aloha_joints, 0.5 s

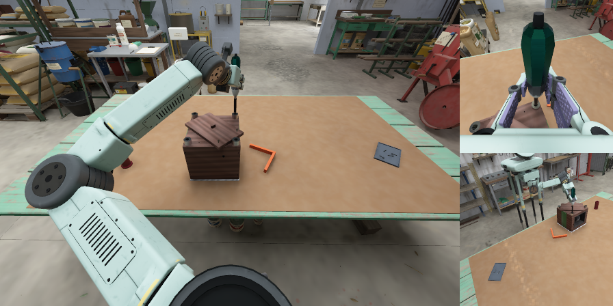R joints -60 96 65 106 107 58 -34, 873 -18 334, 82 -31 -48, -35 -94 1, 28. Torso joints 600. Base. Head 0 43. Camera 239 0 575, 73 0 -68, 0 -100 0
[-1.040, 1.677, 1.138, 1.849, 1.871, 1.015, -0.585, 0.24, 0.600, 0.000, 0.000, 0.000, 0.005, 0.751]

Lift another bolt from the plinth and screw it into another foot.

[-1.047, 1.676, 1.135, 1.855, 1.869, 1.015, -0.584, 0.00, 0.600, 0.000, 0.000, 0.000, 0.005, 0.751]
